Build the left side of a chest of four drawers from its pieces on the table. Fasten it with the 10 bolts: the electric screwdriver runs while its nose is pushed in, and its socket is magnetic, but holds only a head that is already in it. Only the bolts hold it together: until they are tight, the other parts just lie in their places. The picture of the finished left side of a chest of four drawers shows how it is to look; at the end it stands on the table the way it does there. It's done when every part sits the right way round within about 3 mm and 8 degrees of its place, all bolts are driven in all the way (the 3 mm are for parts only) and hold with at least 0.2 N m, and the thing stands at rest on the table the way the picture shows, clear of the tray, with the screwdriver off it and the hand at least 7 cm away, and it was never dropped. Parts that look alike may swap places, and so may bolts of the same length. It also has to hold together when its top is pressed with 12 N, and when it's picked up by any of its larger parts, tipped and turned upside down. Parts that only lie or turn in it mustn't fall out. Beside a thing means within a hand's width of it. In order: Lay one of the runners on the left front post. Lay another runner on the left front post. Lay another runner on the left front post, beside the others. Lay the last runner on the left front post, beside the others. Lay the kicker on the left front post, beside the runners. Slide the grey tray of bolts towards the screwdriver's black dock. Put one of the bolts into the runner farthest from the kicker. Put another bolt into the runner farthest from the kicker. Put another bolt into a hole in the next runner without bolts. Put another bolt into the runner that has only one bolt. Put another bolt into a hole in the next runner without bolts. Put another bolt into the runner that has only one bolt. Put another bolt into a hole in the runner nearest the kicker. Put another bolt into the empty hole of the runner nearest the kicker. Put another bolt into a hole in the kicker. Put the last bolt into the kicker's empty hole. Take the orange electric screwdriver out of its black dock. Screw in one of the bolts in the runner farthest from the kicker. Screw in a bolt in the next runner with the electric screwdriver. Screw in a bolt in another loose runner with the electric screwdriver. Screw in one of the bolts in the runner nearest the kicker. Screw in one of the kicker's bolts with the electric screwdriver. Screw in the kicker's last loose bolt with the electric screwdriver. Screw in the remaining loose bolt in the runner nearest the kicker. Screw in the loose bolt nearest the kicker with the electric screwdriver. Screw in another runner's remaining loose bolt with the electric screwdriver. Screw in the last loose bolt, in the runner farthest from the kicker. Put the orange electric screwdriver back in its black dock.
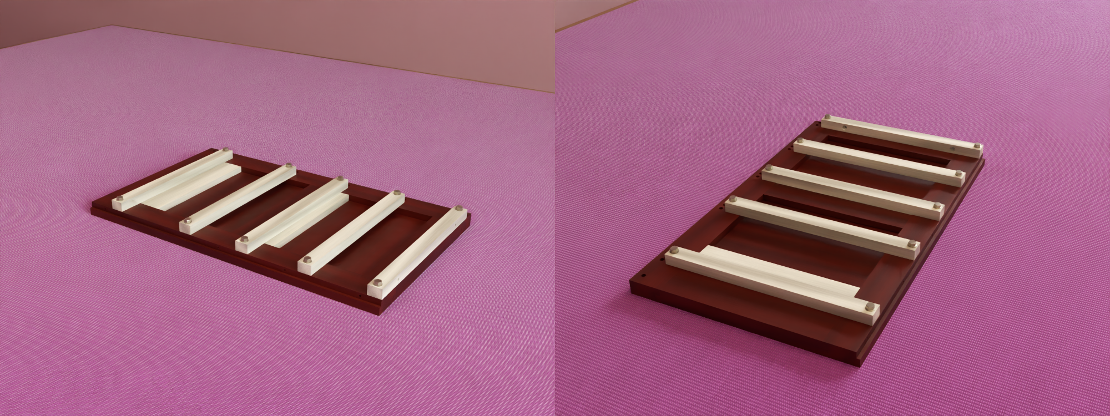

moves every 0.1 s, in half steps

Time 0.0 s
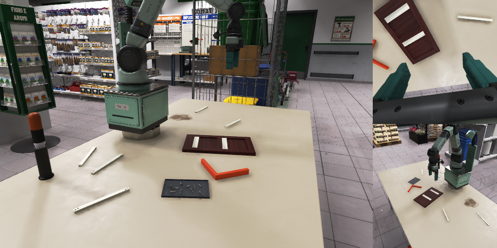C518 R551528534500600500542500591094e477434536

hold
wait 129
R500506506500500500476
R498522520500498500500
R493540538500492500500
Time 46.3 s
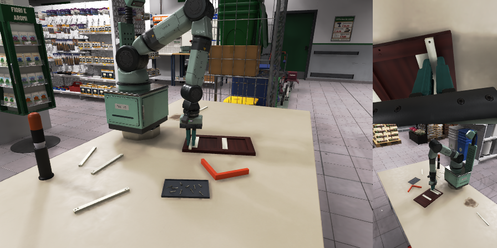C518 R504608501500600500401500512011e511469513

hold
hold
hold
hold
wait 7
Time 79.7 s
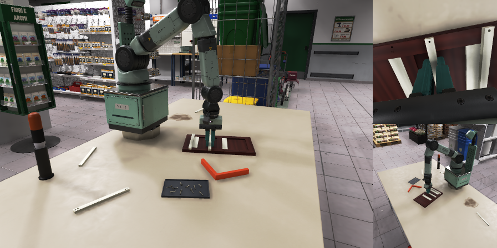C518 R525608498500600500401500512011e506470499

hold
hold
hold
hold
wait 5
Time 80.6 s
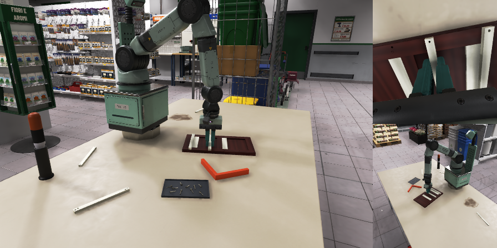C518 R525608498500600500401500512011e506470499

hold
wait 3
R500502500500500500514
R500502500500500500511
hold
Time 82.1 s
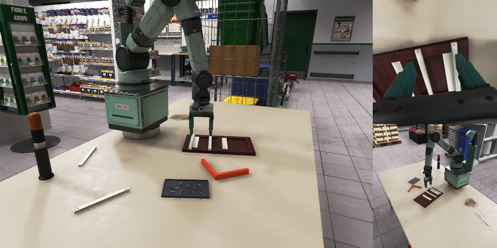C518 R512592490500600500401500513070e489456494

R415468443501504502500
R412472442501504502500
R412476440500504500500
R410476436500506500500
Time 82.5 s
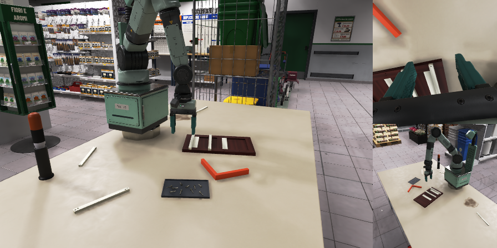C518 R494586477500600500401501516070e472450486

R413476437500506500500
R410474436
R412474436500504500500
R408476437500506500500
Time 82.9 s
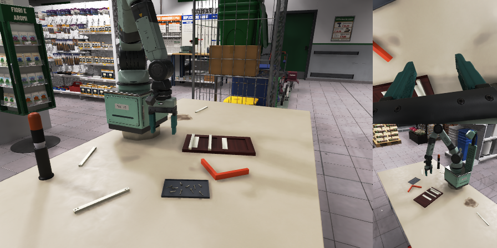C518 R477581465501600500402501519070e450447481

R403482447501506502500
R399486459501506502500
R395494468500506500500
R395502481500506500500
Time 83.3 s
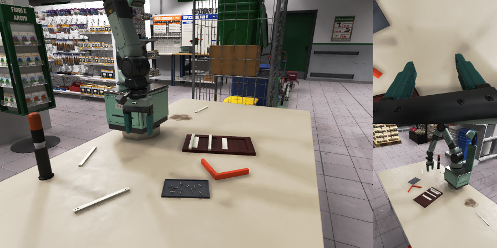C518 R453578456500600500403500524070e432445481

R391512493
R392520505500504500500
R393526519500506500500
R396530531500506500500
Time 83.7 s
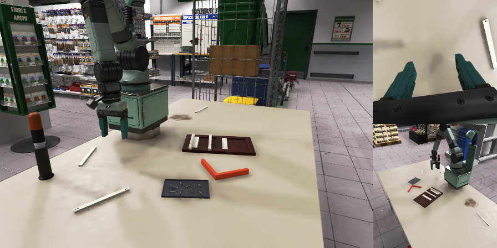C518 R431582458501600500404501527070e418447482

R400532534498506501500
R400534534500506500500
R397534533501506502500
R396534535501504502500
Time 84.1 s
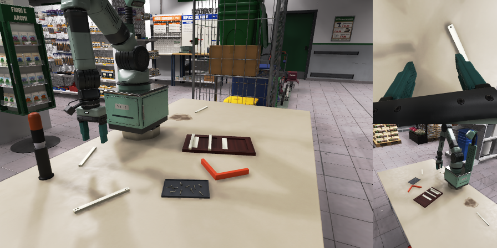C518 R410590465500600500405500531070e408451482

R402532533
R402534535500504500500
R402534533
R403532533
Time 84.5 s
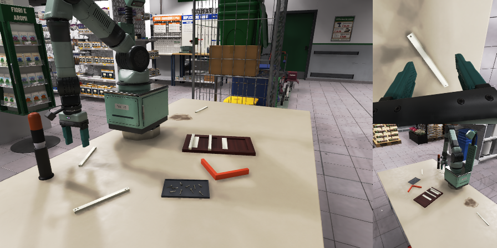C518 R389597472501600500405501533070e393457485

R421522529
R442514523
R466506513
hold
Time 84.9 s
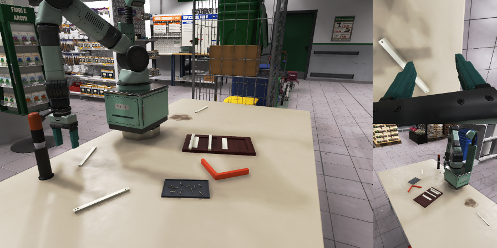C518 R379600476501600500406501533070e381461493

R499500498
hold
hold
hold
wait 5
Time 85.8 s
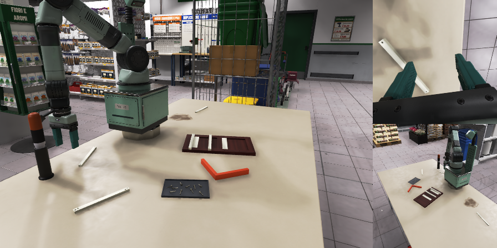C518 R379600476500600500406500533070e381461492

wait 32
R502500499501500502460
R509504495502498508460
R516506491504496513460
R520506490505494517465
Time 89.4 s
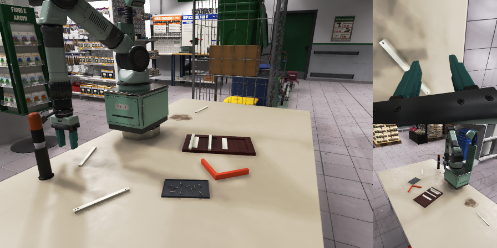C518 R380601475496600502405495531043e392461482

R516504491506494519500
R512500490507494521500
R516502491508492525500
R520502490508488531500
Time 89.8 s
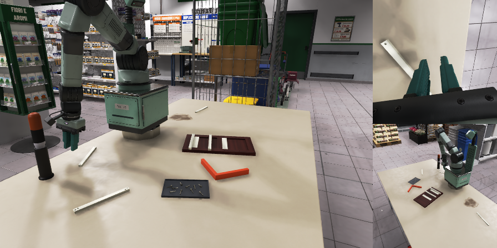C518 R384601473481598506406480526022e422467463

R519502488506482532500
R521502487505478528500
R525506486502476514500
R532508483500476494500
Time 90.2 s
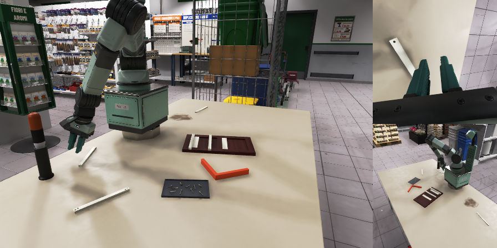C518 R388602471463593505408463514022e454480456

R536512487500478479500
R536516488499482471500
R529520491498486475500
R519524494499492484500
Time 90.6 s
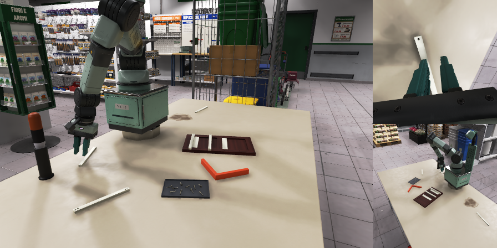C518 R394604468477597500403477500022e446476457

R510520497
R504510499
hold
hold
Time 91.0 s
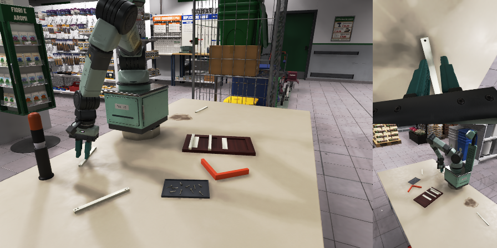C518 R396608468481598499402481498022e445478456

hold
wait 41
R499506498
R499510498
R500510500
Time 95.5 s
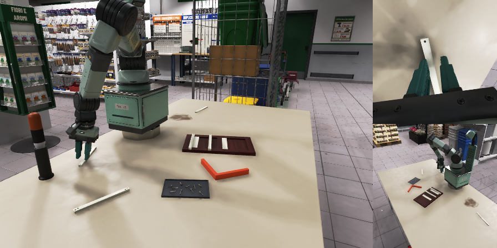C518 R396609468481598499402481498022e445480455

R500506500
R500506500
R500506500
R504506499
R508506499
